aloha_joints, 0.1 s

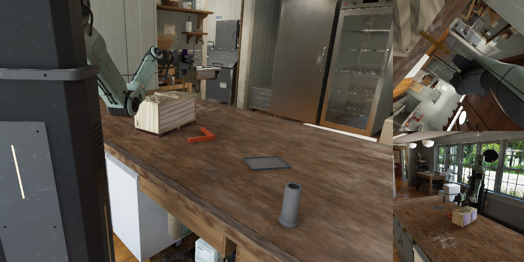R joints 15 36 87 -44 -50 -54, 779 -365 314, 9 -99 -8, 99 10 -6, 0, tips 44 76 123, 27 50 77, 7 48 77, -14 45 71. Torso joints 548. Base. Camera -622 -312 425, 95 -3 -32, -3 -100 2
[0.266, 0.637, 1.525, -0.770, -0.868, -0.944, 0.00, 0.044, 0.076, 0.123, 0.027, 0.050, 0.077, 0.007, 0.048, 0.077, -0.014, 0.045, 0.071, 0.548, 0.000, 0.000, 0.000]

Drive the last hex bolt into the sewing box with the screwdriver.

[0.264, 0.635, 1.528, -0.781, -0.865, -0.956, 0.00, 0.043, 0.078, 0.122, 0.028, 0.057, 0.070, 0.007, 0.050, 0.076, -0.014, 0.046, 0.070, 0.548, 0.000, 0.000, 0.000]
